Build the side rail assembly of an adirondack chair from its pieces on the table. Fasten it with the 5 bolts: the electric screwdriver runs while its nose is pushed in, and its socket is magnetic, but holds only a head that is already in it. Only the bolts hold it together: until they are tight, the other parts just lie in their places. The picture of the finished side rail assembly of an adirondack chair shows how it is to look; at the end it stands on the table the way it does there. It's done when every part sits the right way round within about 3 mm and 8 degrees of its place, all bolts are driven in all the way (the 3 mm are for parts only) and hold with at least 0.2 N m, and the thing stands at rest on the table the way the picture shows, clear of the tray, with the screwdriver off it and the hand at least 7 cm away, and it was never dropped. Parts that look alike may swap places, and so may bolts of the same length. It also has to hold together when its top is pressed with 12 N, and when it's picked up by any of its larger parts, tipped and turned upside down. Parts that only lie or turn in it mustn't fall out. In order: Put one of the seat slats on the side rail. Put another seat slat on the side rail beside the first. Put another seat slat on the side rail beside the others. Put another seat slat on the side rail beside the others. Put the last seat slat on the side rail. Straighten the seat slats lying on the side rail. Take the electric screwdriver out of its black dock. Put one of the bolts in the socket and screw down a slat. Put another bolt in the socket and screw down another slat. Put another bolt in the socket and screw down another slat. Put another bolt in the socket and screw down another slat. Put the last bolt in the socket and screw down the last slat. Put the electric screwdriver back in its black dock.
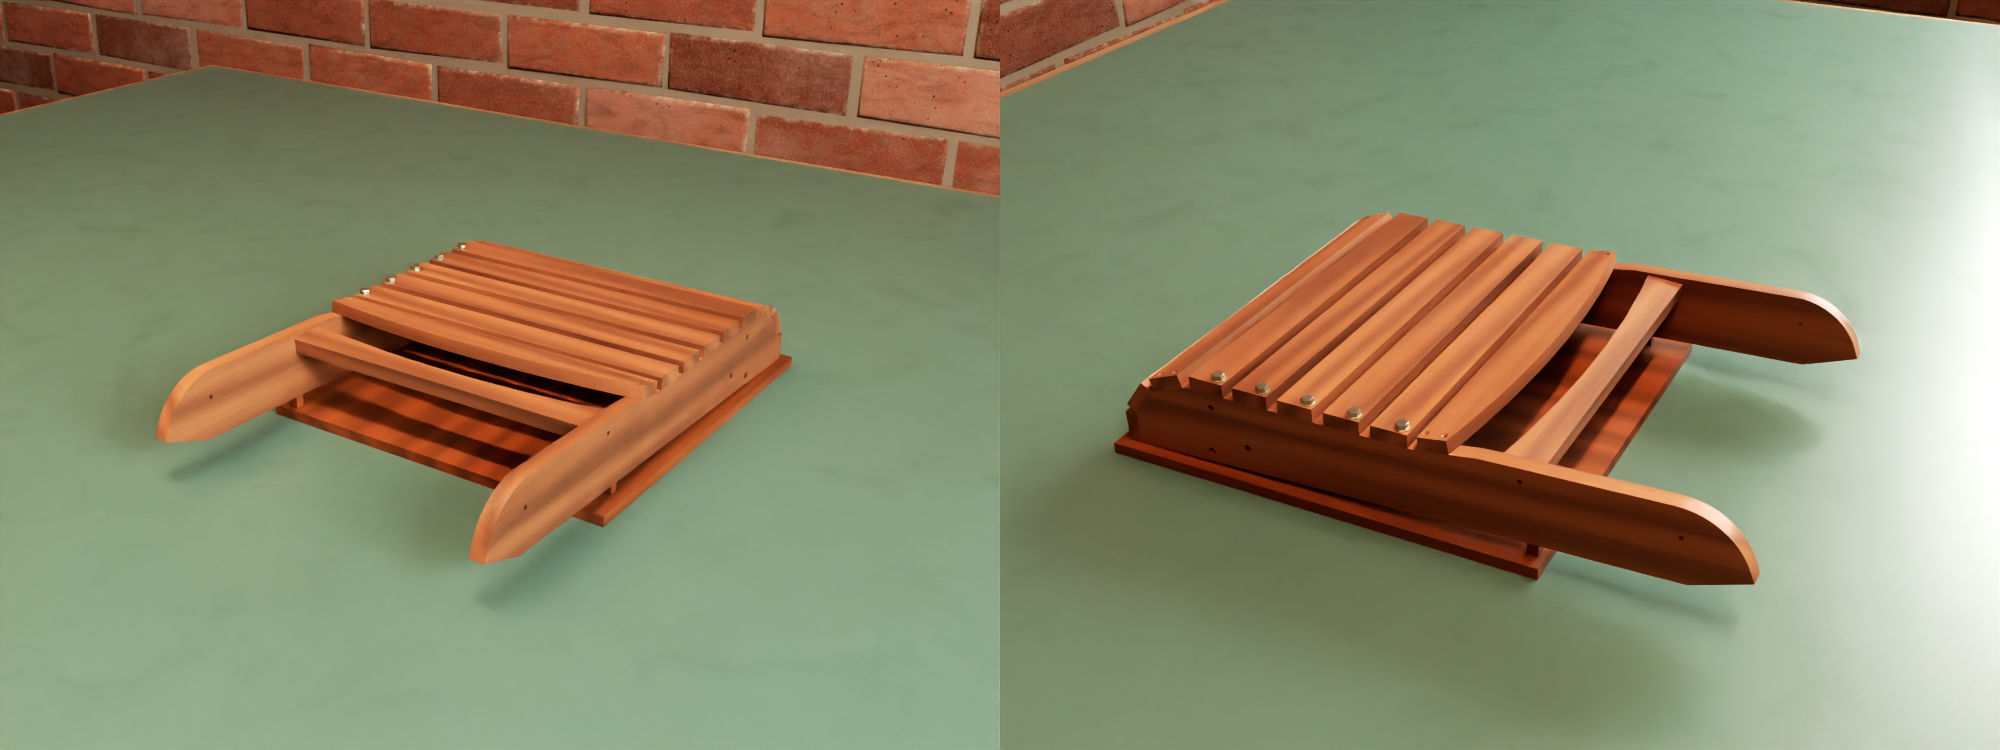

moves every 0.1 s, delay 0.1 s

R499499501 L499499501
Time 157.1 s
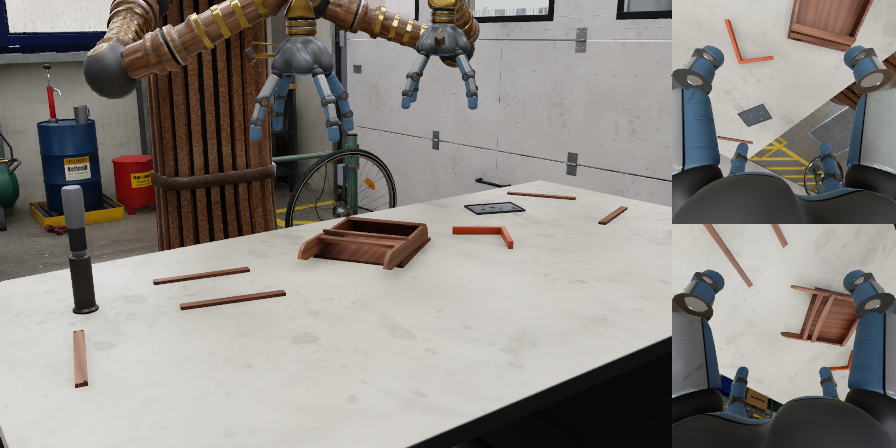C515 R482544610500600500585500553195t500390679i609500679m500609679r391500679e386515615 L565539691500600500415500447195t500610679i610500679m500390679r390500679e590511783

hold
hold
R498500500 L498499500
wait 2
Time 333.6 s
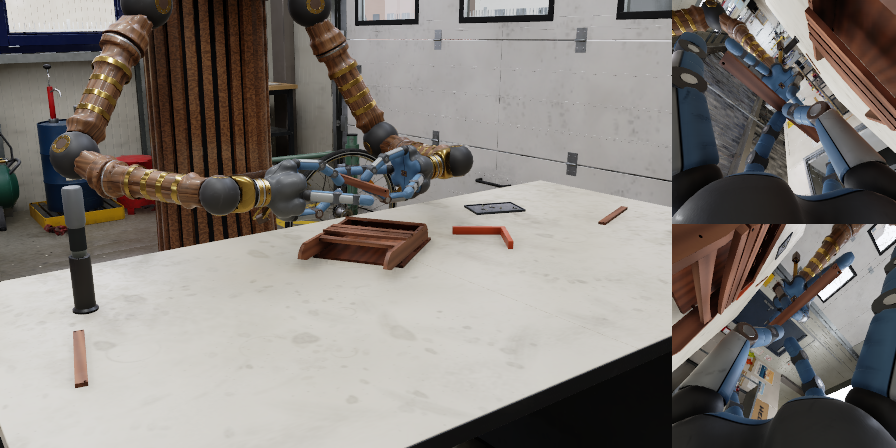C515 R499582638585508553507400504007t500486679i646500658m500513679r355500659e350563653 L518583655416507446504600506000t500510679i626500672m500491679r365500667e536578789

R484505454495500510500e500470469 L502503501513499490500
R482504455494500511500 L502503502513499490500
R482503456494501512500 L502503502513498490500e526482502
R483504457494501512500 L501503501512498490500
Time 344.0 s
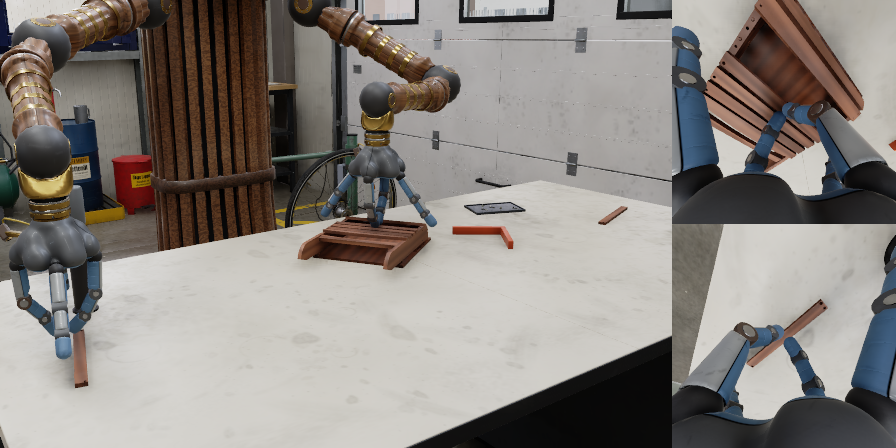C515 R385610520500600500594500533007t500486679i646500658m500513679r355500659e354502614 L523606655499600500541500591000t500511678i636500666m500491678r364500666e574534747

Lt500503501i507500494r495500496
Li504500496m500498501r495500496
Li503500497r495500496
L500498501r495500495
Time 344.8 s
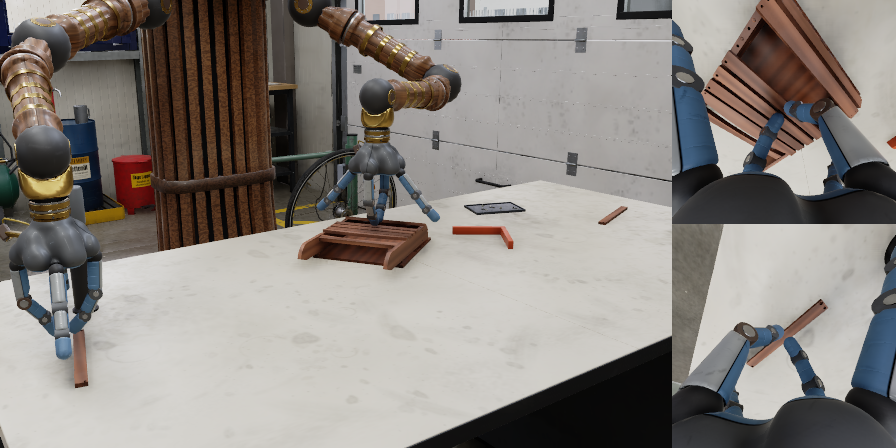C515 R385610520500600500594500533007t500486679i646500658m500513679r355500659e354502614 L523604655499600500541500591007t500513679i643500660m500487679r358500661e574534747

L500499501
Lr497500497
Li503500497r497500497
Lr494500494
Lr493500494
Li503500497
Lr497500497
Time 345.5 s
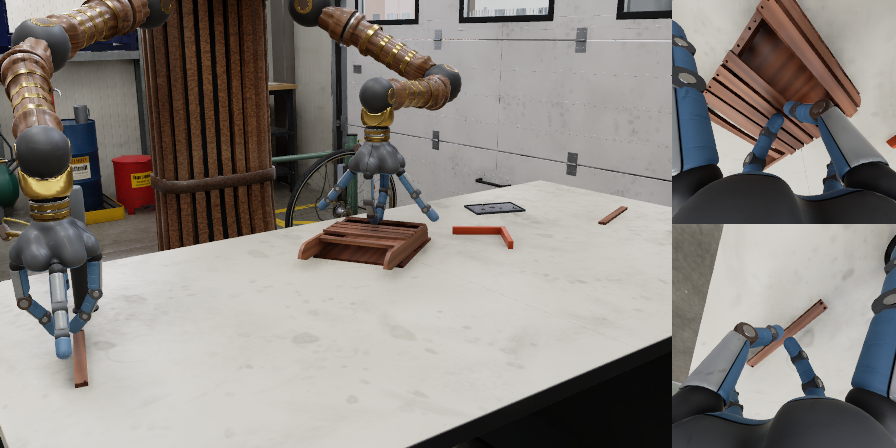C515 R385610520500600500594500533007t500486679i646500658m500513679r355500659e354502614 L523603655499600500541500591007t500513679i641500662m500486679r361500663e575534747

Li503500497r497500497
Li503500497r497500497
Li503500497
Li503500497
Lr495500496
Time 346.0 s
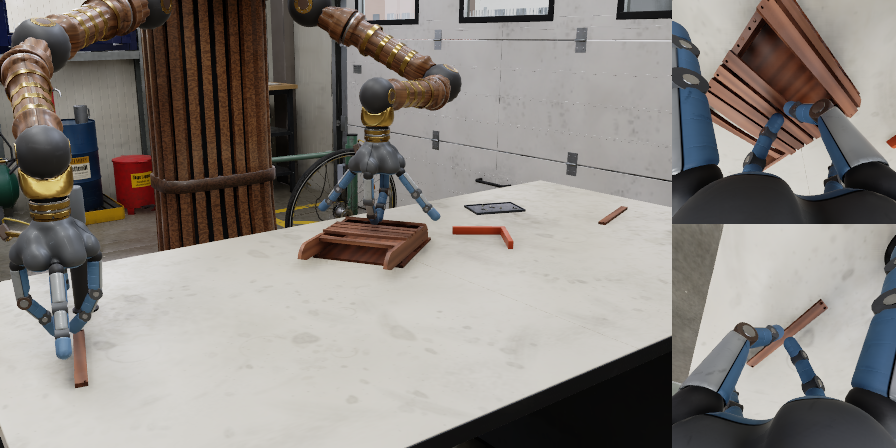C515 R385610520500600500594500533007t500486679i646500658m500513679r355500659e354501614 L523603655499600500541500591007t500513679i638500665m500486679r357500660e575534747

Li505500496
Li506500495r498500498
Li505500496
Li505500496
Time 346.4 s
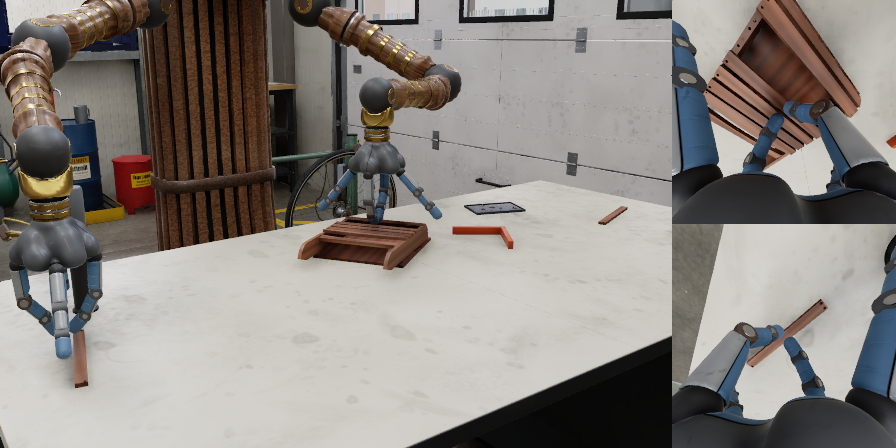C515 R385610520500600500594500533007t500486679i646500658m500513679r355500659e354502614 L523603655499600500541500591007t500513679i640500663m500486679r354500657e575534747

Li505500496
Li505500496
hold
hold
Li502500498
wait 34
R503501503
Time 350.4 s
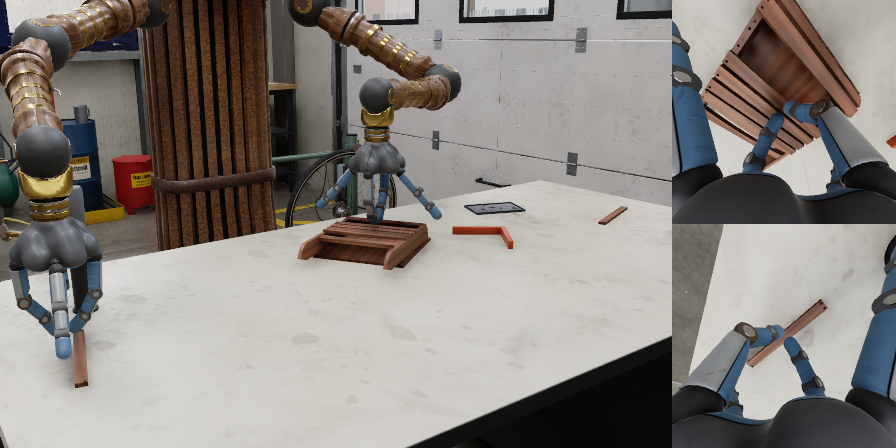C515 R385610520500600500594500533007t500486679i646500658m500513679r355500659e354502614 L523603655499600500541500591007t500513679i644500659m500486679r354500658e575534747

R506506504
R509511505
R510513505
R508512505
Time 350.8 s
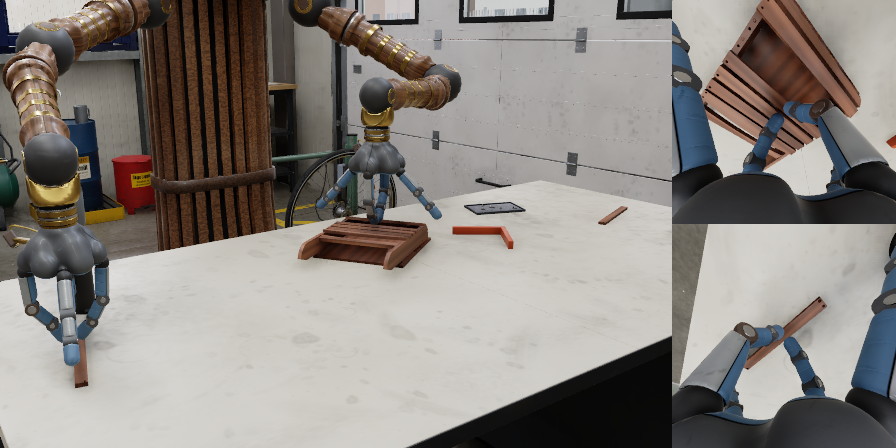C515 R388614521500600500594500533007t500486679i646500658m500513679r355500659e356504614 L523603655499600500541500591007t500513679i644500659m500486679r354500658e575534747

R504509503
R501504502
hold
Rm500501500
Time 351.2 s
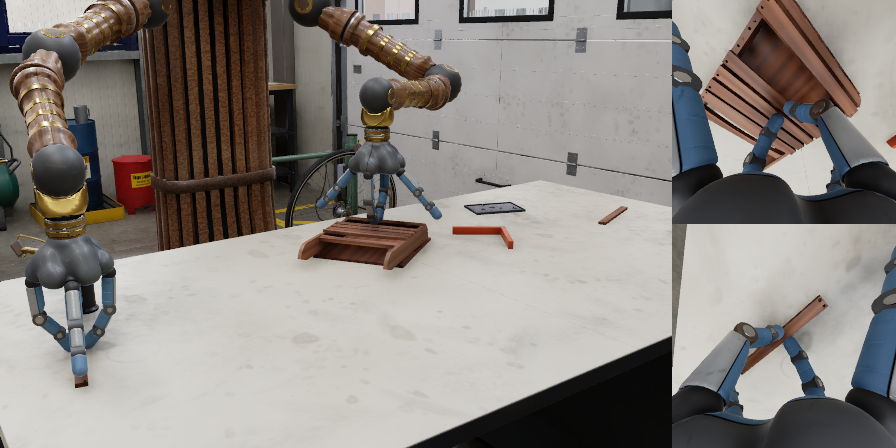C515 R389618522500600500594500533007t500486679i646500658m500513679r355500659e358507614 L523603655499600500541500591007t500513679i644500659m500486679r354500658e575534747

Rt500502499m500499500
Rt500506500m500496501
Rm500496500
Rt500505500m500494500
Rt500502498i499500500m500494497r499500499
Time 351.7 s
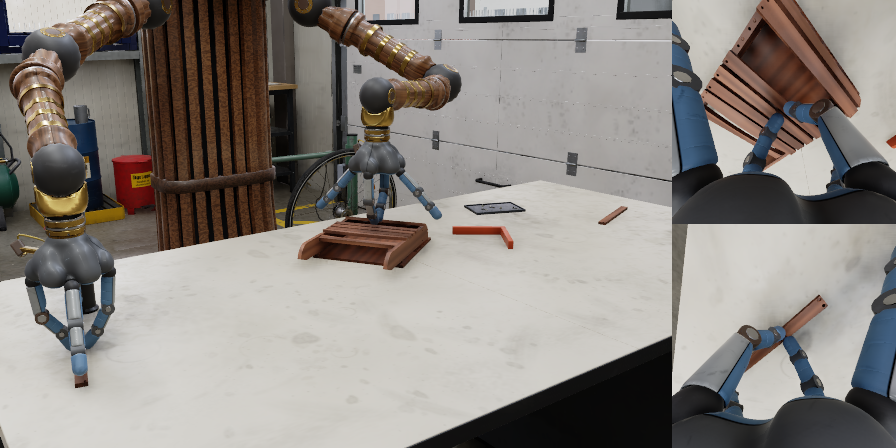C515 R389617522500600500594500533001t500491679i646500658m500511680r355500659e358506614 L523603656499600500541500591007t500513679i644500659m500486679r354500658e575534747

Rt500504497i496500504m500492495r502500502
R500501501i492500506r505500504
R500499501i492500506r506500505
R500498502i492500506r505500504
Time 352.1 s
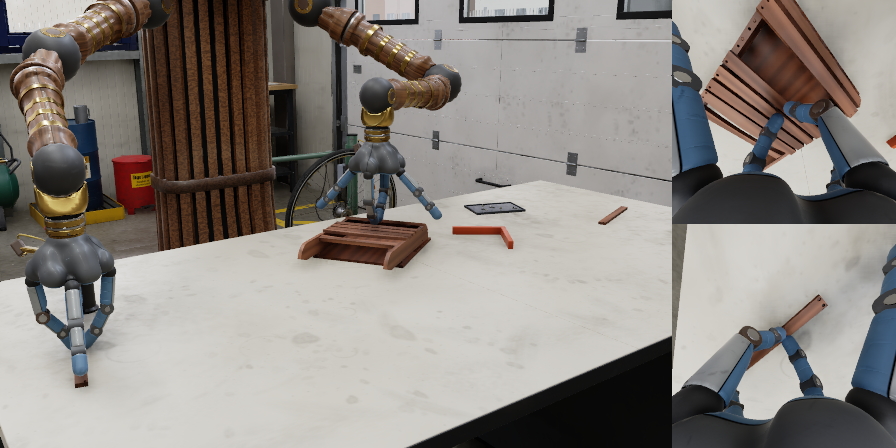C515 R390617522500600500594500533000t500491679i642500661m500509679r358500662e358507614 L523603655499600500541500591007t500513679i644500659m500486679r354500658e574534747

R500493502i492500505r502500502
R500488502i493500505e501492498
R501483502i493500504 Le501497498
R501480501i495500503
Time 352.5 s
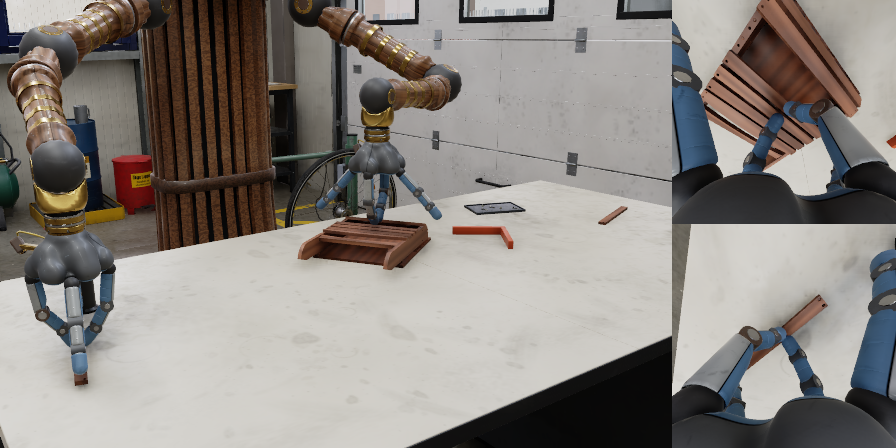C515 R389615522500600500594500533000t500491679i632500668m500509679r365500667e357504614 L523603655499600500541500591007t500513679i644500659m500486679r354500658e575534747

R501486501r501500500
R500494502r501500501
Ri499500501r503500502
Rr504500502
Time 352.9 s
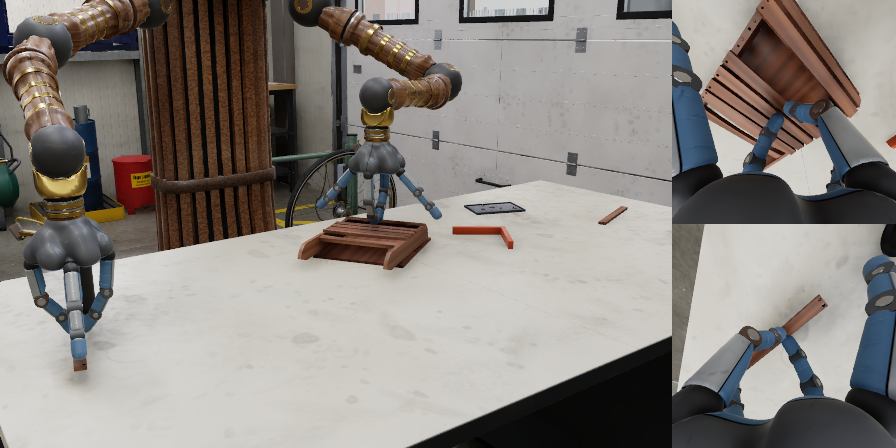C515 R390610522500600500594500533000t500491679i627500671m500509679r365500667e355501613 L523603656499600500541500591007t500513679i644500659m500486679r354500658e575533746

Rr501500500
hold
Rr493500495
hold
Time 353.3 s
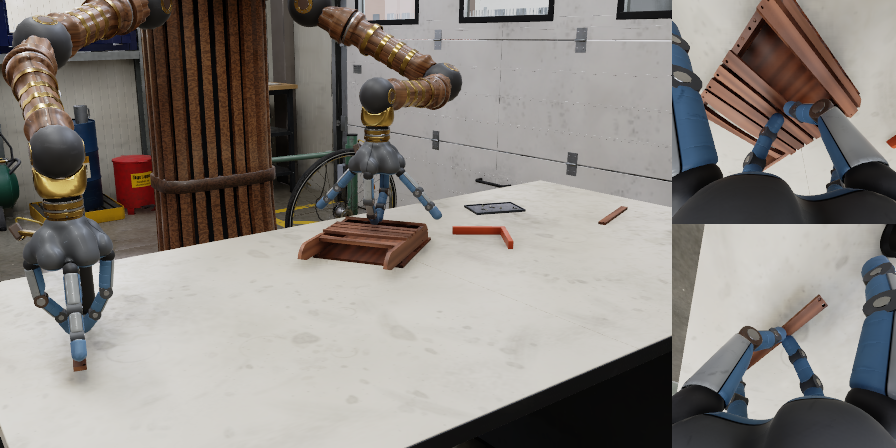C515 R390610522500600500594500533000t500491679i627500671m500509679r372500672e355501613 L523603655499600500541500591007t500513679i644500659m500486679r354500658e575533746

hold
hold
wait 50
R503493501 L500496502
R507486500 L500492502
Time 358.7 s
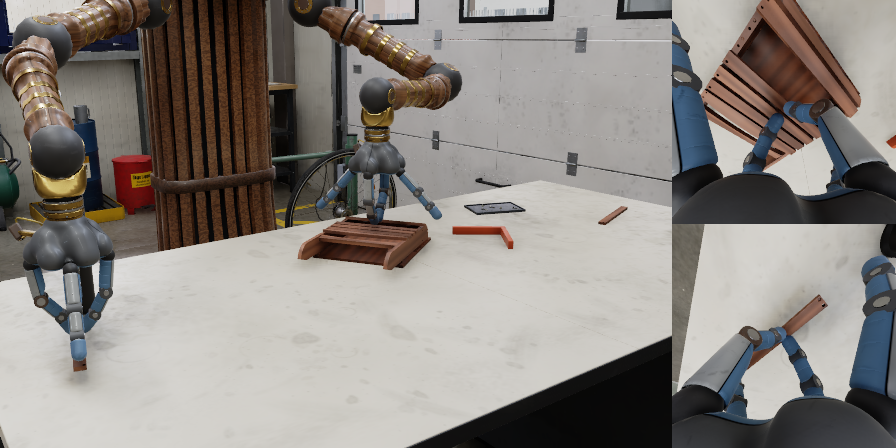C515 R390610522500600500594500533000t500491679i627500671m500509679r369500670e355501613 L523603655499600500541500591007t500513679i644500659m500486679r354500658e575533746

R518482498 L499486503496502505500
R532483496 L499480505491505513500
R542484499501500499500 L500478507487508518500
R545486506502500497500 L500479507484509520500
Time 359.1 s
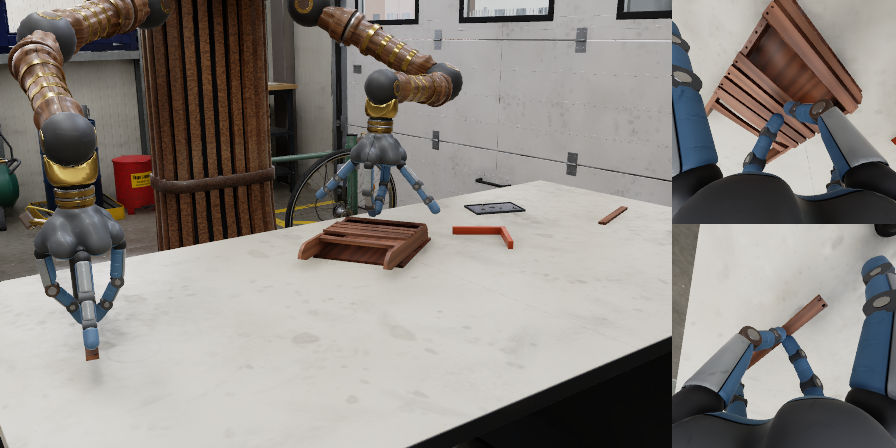C515 R395605520500600500594500533000t500491679i627500671m500509679r369500670e360498612 L522599656494600496543506590007t500513679i644500659m500486679r354500658e577534753

R542488515503499495500e518498497 L499481507482509520500e495522551
R539487525504498492500 L498482506482509520500
R535485531506499490500 L497483506481508519500
R533486533507499490500e493500501 L498484506480507519500
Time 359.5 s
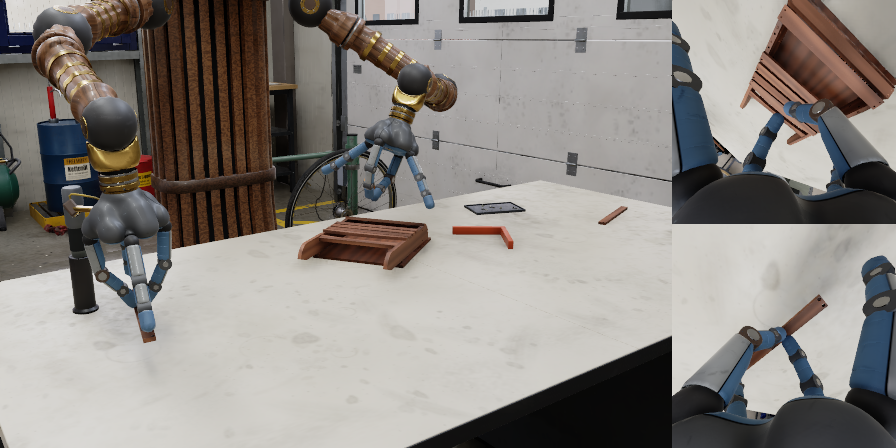C515 R417599525507600504594492534000t500491679i626500672m500509679r369500670e365496610 L521589658459588474548544576007t500513679i644500659m500486679r354500658e576543776

R534488533507498489500 L499485506480507519500
R534489534507498488500e494506502 L499486506480507518500
R535490534508498487500 L496487506479506518500
R534491533508498487500 L494487505479505518500
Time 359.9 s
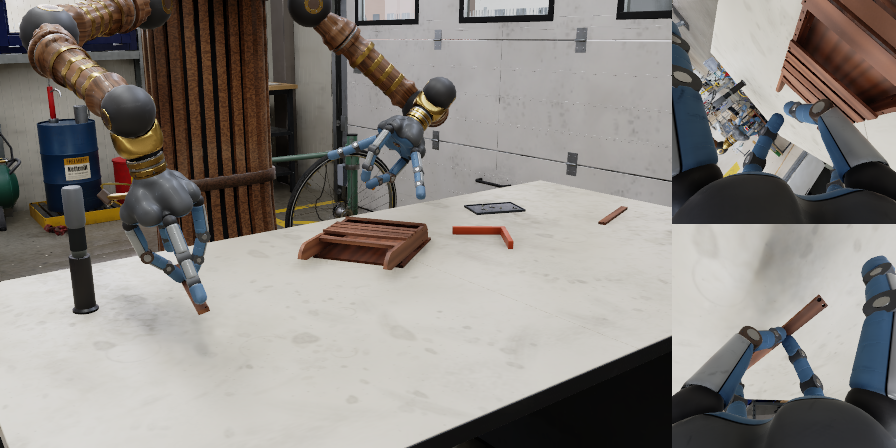C515 R434594539523596514590474535000t500491679i626500672m500509679r369500670e359496612 L519581660434562458538576552007t500513679i644500659m500486679r354500658e564557792

R533492534508498487500e497516503 L492487503479504517500
R533490533508498486500 L490486502478503517500
R533488533509498485500e498519504 L487487499478503516500
R534488534509498485500 L483489496479502515500
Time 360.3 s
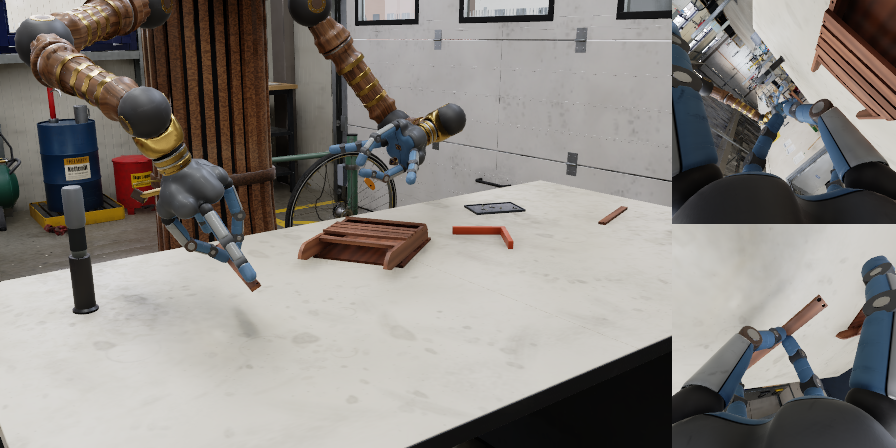C515 R450589553540588525582453533000t500491679i626500672m500509679r369500670e355502613 L515573660419526448516596522007t500513679i644500659m500486679r354500658e545572797

R533489536508498485500 L483493494485501512500e468518487
R529490539508498485500 L486497494493500506500
R525489541508498485500e492527511 L492499497
R521490543508498485500 L497500500
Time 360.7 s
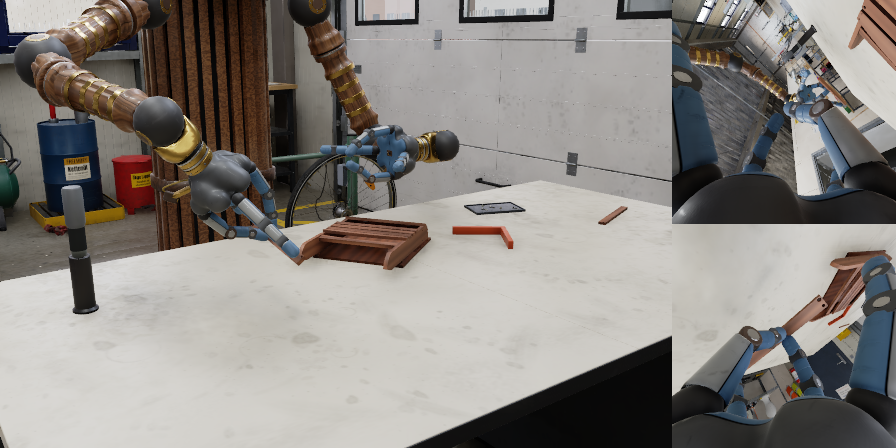C515 R465584569557574536568433529000t500491679i626500672m500509679r369500670e352511617 L508569658416500446500600500007t500513679i644500659m500486679r354500658e531580793

R518490545508498485500e488532516
R515491547508499485500
R512491547508499485500e486535522
R510491547508499485500
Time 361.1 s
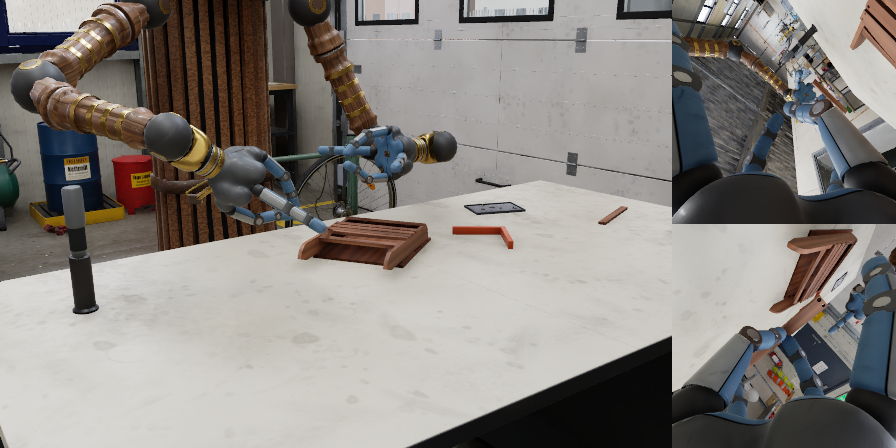C515 R475580588571555544551417522000t500491679i626500672m500509679r369500670e346524624 L508569657416500446500600500007t500513679i644500659m500486679r354500658e530581793

R510491548507499485500e491536525
R511491548507499486500
R511490548507499487500
R511490547506499487500e498533527
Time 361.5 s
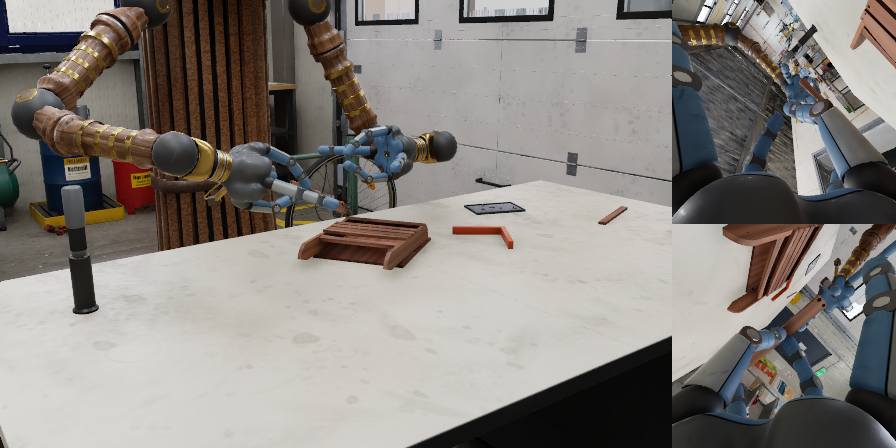C515 R481575609580534549531406514000t500491679i626500672m500509679r369500670e340539636 L508569657416500446500600500007t500513679i644500659m500486679r354500658e530580793

R511490547506499488500
R511489548506499489500
R511490547505499490500e503529528
R511491544505499490500
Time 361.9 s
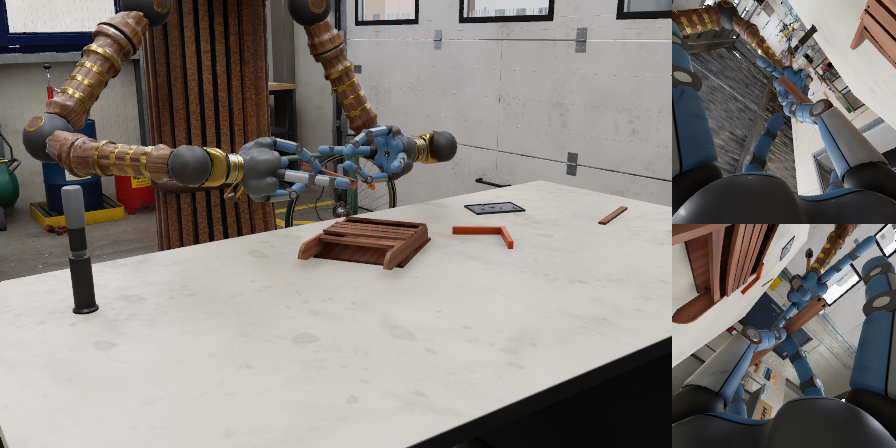C515 R487570630584514552513401506000t500491679i626500672m500509679r369500670e339554649 L508569657416500446500600500007t500513679i644500659m500486679r354500658e531580793

R510493538504499492500e505521522
R508494529503500495500
R504496518501500497500
hold
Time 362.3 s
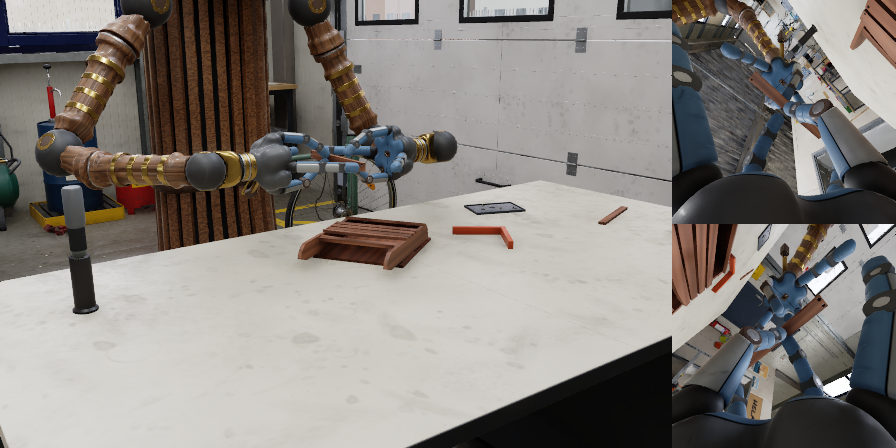C515 R492566646585502553502400500000t500491679i626500672m500509679r369500670e340563659 L508569657416500446500600500007t500513679i644500659m500486679r354500658e531580793

hold
hold
R500499501
hold
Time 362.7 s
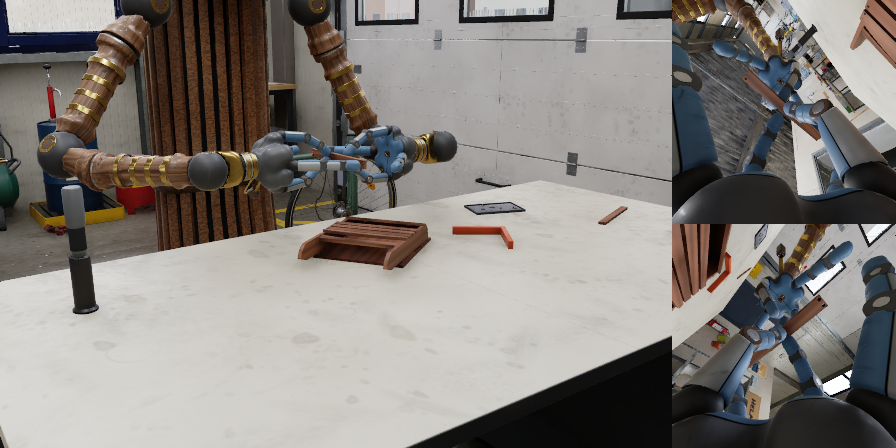C515 R492566648585501553500400501000t500491679i626500672m500509679r369500670e340564660 L508569657416500446500600500007t500513679i644500659m500486679r354500658e531581793

hold
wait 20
L497498500
L493496497
L489494494
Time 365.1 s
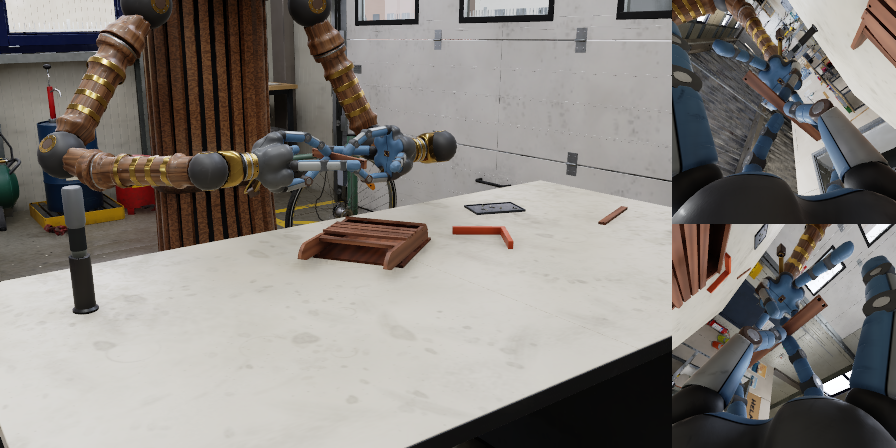C515 R492566648585501553500400501000t500491679i626500672m500509679r369500670e340564660 L507569657416500446500600500007t500513679i644500659m500486679r354500658e530581792

L486492493
L486492493499500500500
L490495494e501499496
L494498497
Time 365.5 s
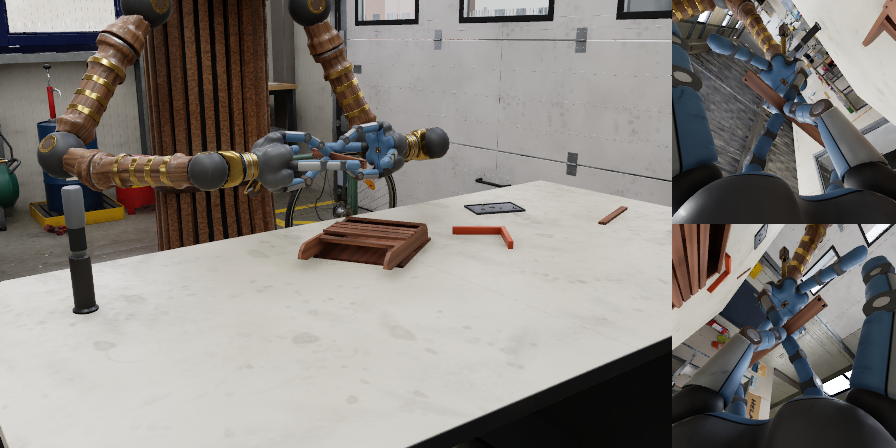C515 R492566648585501553500400501000t500491679i626500672m500509679r369500670e340564660 L501566654416499446500600499007t500513679i644500659m500486679r354500658e530581790

hold
hold
L499499501
Lt500497500i502500498m500503500
Lt500495500m500505500
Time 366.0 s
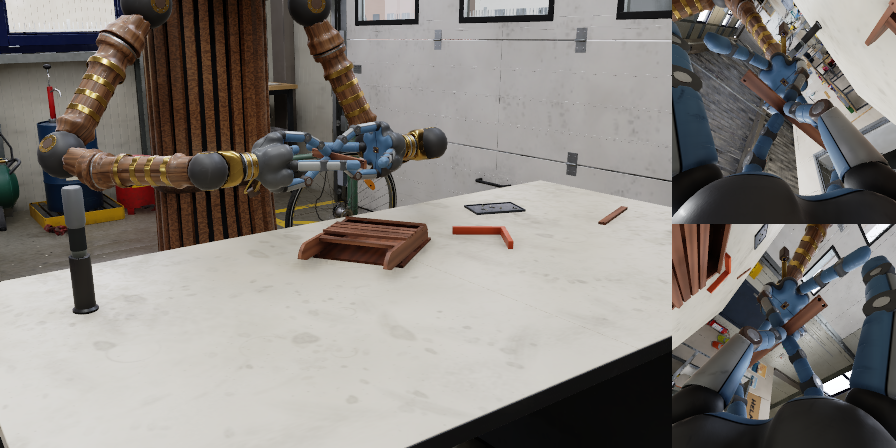C515 R492566648585501553500400501000t500491679i626500672m500509679r369500670e340564660 L501566653416499446500600499007t500513679i644500659m500486679r354500658e530581790

Lt500495500m500505500
Lt500496500m500506500
R500500502 Lt500498498i502500498m500503498r501500501
Lt500496497i498500501m500505496r506500505
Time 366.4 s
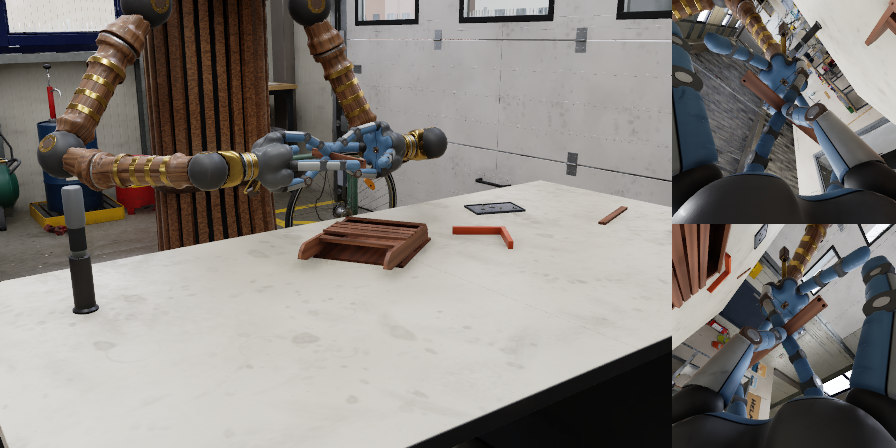C515 R492566648585501553500400501000t500491679i626500672m500509679r369500670e340564660 L501566653416499446500600499000t500509680i643500660m500491680r354500658e530581790

Li496500503r507500506
Li496500503r508500506
Li498500501r508500506
Lr508500506
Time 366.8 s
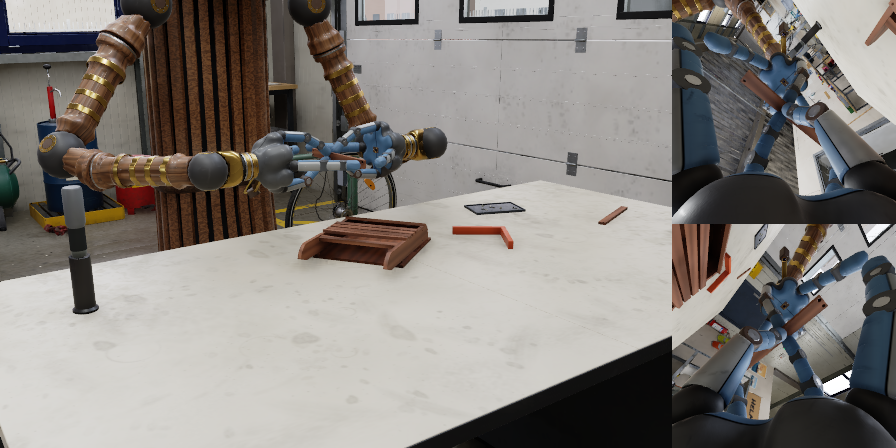C515 R492566648585501553500400501000t500492679i626500672m500510679r369500670e340564660 L501566653416499446500600499000t500509679i635500666m500491679r361500663e530581790

Li502500498r508500505
Li504500497r506500504
Lr505500503
Lr503500502
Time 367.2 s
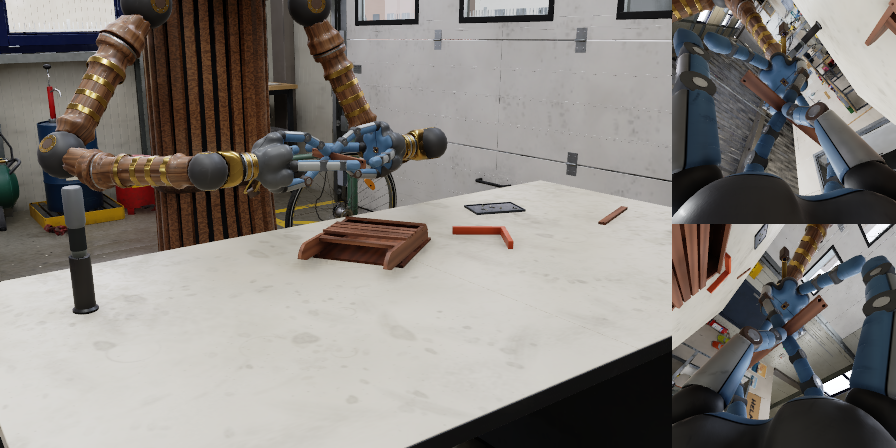C515 R492566648585501553500400501000t500492678i626500672m500510679r369500670e340564660 L501566653416499446500600499000t500509679i630500670m500491679r370500670e530581790

Li504500497
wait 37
Rr495500496
Rt500503498i502500499m500494497
Rt500499499i510500494m500498498r491500493
Rt500496500i517500488m500502499
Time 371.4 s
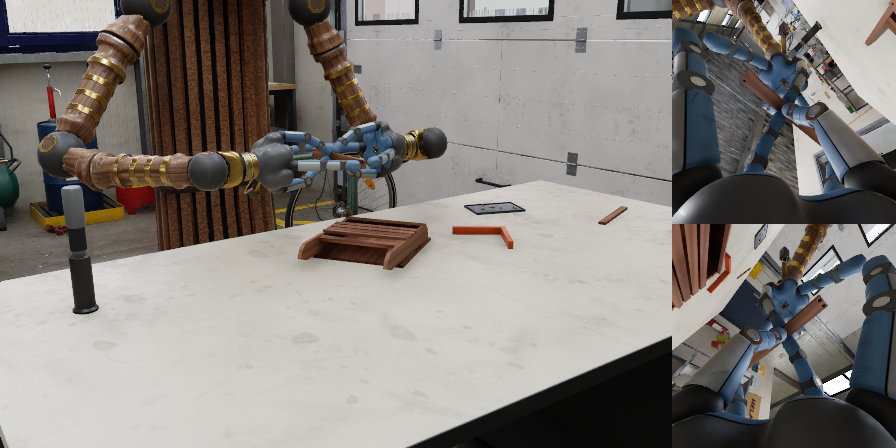C515 R492566648585501553500400501000t500492678i628500671m500510679r368500669e340564660 L501566653416499446500600499000t500509679i631500669m500491678r373500672e530581790

Rt500495501i516500488m500503500r485500488
Rm500504500
Rt500497501
Rm500501500r496500496
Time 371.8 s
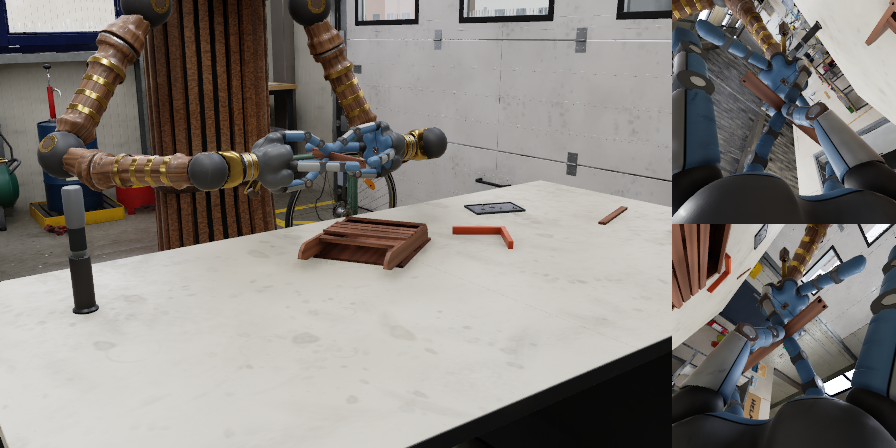C515 R492566648585501553500400501006t500487679i645500659m500513678r356500660e340564660 L500566653416499446500600499000t500509679i632500669m500491679r373500672e530581790

Ri501500499
R498499500t500501500 L502501502
R496499499t500501500r496500496 L505504504501500499500
R494498497499500502500 L508507506504500497500
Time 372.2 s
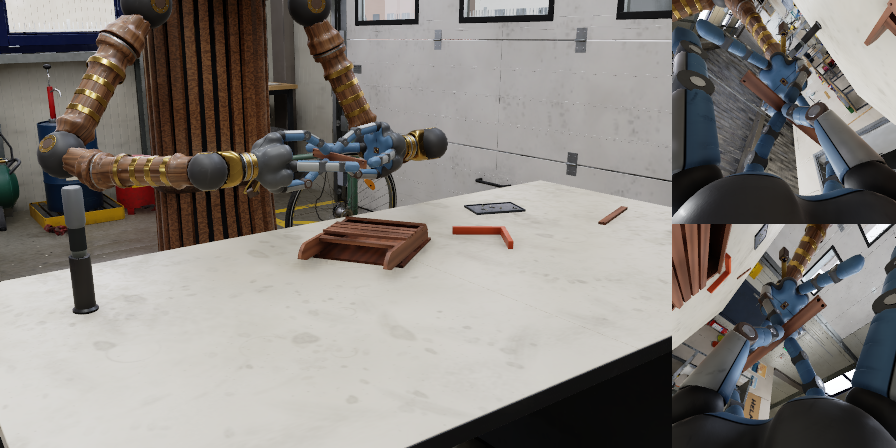C515 R492566648585501553500400501007t500487679i646500658m500513678r357500660e340564661 L501566653416500446500600500000t500509679i632500669m500491679r373500672e530581790

R491498495496500506500 L509510507509500493500
R490498494492500512500e486474476 L509511507513499491500
R491497494488500518500e488468470 L507510506514499490500
R492496495486499521500e494467468 L506509505513499490500
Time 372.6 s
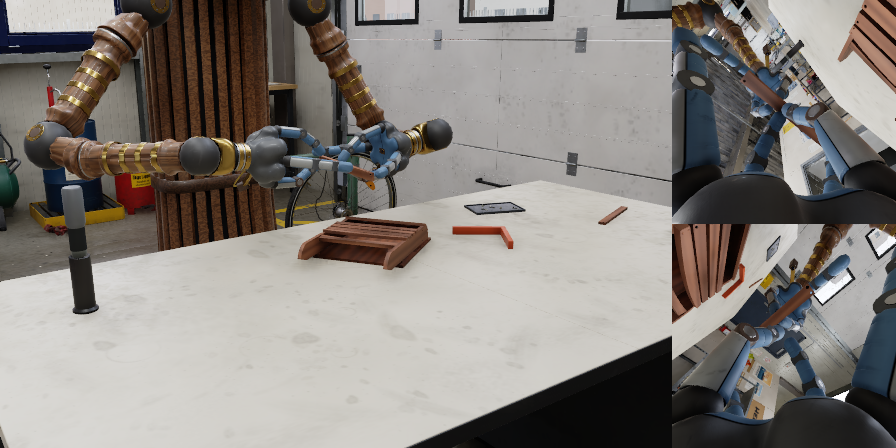C515 R488566645584512552510401506007t500487679i646500657m500513678r357500660e336558655 L505571655417514447509599512000t500509679i632500669m500491679r373500672e537577793

R493496496486500522500r496500496e500468469 L506508505513498490500
R494496497485500522500e504462464 L505508505513498490500
R494496498485500521500 L504507505513498490500
R495496498485500521500 L504506505513498490500
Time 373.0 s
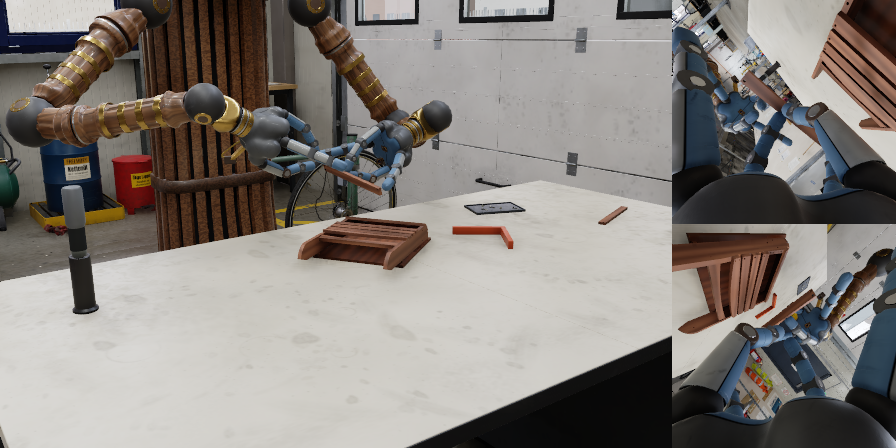C515 R484566643571554545546416528006t500487679i646500657m500513678r357500660e334542641 L508577657423540451525591534000t500509679i632500669m500491679r373500672e549570794

R495497498485500522500e522437455 L504506504513498489500e529476493
R495497498486500522500 L504507503513497489500
R495497498486500522500 L504507504512496490500
R495497498485500522500e543442469 L503507504512496490500
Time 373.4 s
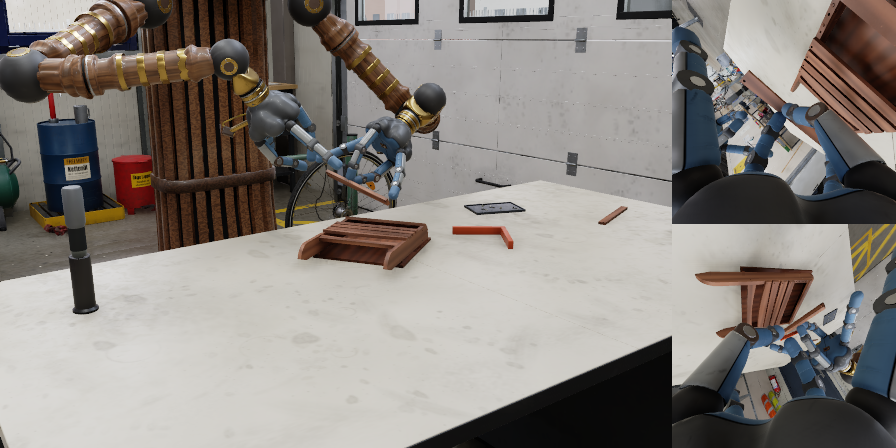C515 R481566641548582530570443543006t500487679i646500657m500513678r357500660e341516623 L510581659433561457537577552000t500509679i632500669m500491679r373500672e561560791

R495496498485499522500 L502507504512496489500
R494497498486499522500 L502507504512496489500
R494500497486500522500e556455485 L503507504512496489500e521479479
R494500497488500518500 L503507503512496488500
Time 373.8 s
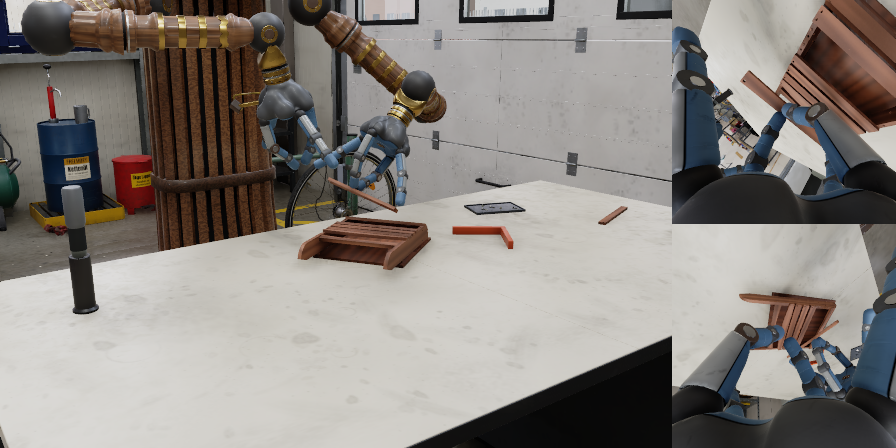C515 R478566639518598511583479552006t500487679i646500657m500513678r357500660e361493611 L512585660447578466544559567000t500509679i632500669m500491679r373500672e569552786

R495499498491500513500 L503508503511496488500
R495499499495500508500 L502508503511495489500
L502509503511495488500
L501510502510495488500
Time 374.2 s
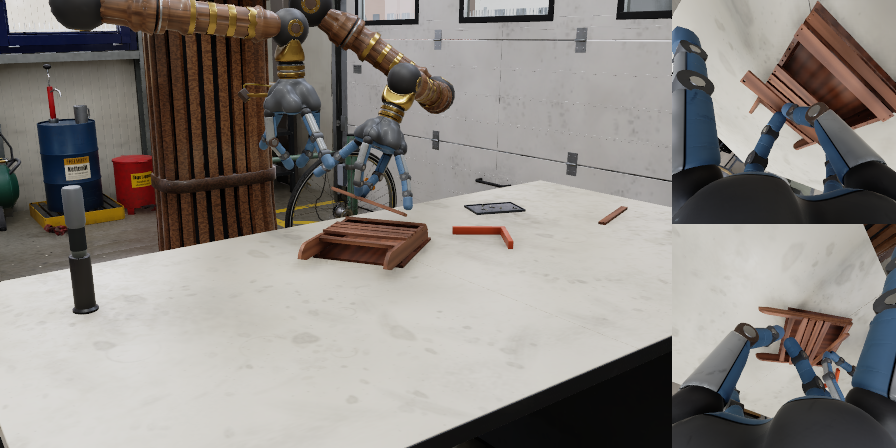C515 R476566637500600500585500553006t500487679i646500657m500513678r357500660e376482608 L515590662464591478548538579000t500509679i632500669m500491679r373500672e575544776

L501510502510495488500
L502510502510495488500
L503511502510494487500
L503512503510494487500
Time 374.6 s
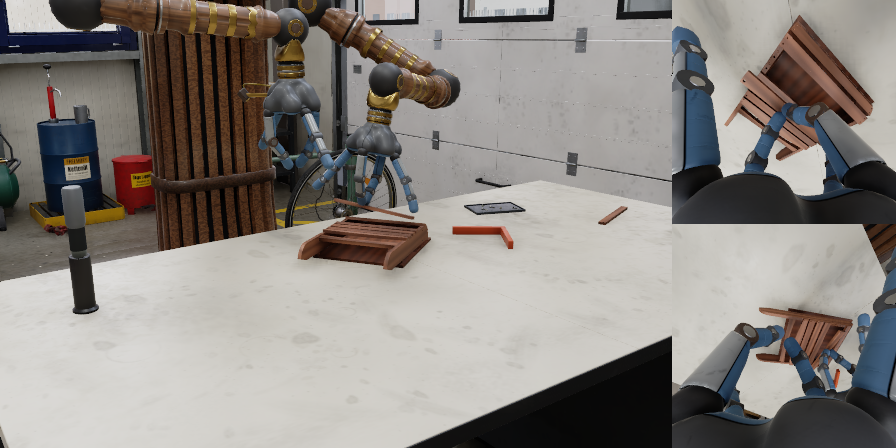C515 R476566637500600500585500553006t500487679i646500657m500513678r357500660e376481608 L516595663483598490546517587000t500509679i632500669m500491679r373500672e577538763

L502514502509495487500e498489467
L501514502506496490500
L500511502
L500507502501500499500
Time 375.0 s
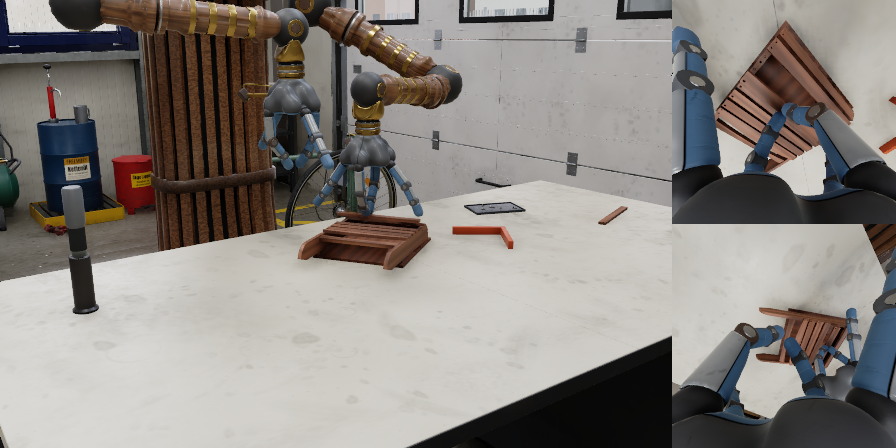C515 R476566637500600500585500553006t500487679i646500657m500513678r357500660e376481608 L518601664500600500541500591000t500509679i632500669m500491679r373500672e576534751

R500499502499500500500 L500502502
hold
hold
hold
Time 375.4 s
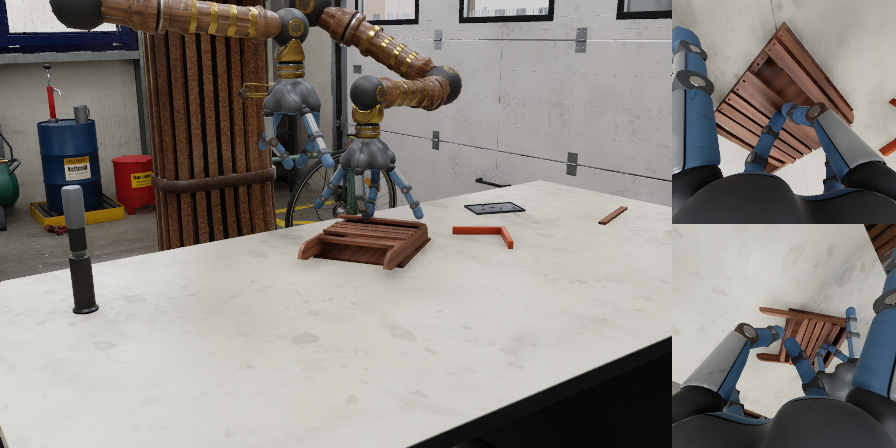C515 R476566637500600500585500553006t500487679i646500657m500513678r357500660e376481608 L518603664500600500541500591000t500509679i632500669m500491679r373500672e575535751

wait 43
L499501501499500500500
L499504501
L499505501499500499500
L500505501
